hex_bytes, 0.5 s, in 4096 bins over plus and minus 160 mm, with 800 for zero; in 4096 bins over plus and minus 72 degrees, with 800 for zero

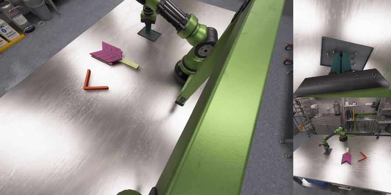R 13 507 743, 0 100 0, 98 0 -20, 7. Camera 1282, 0 92 40, 100 0 0

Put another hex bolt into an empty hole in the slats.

803804802800800800F48
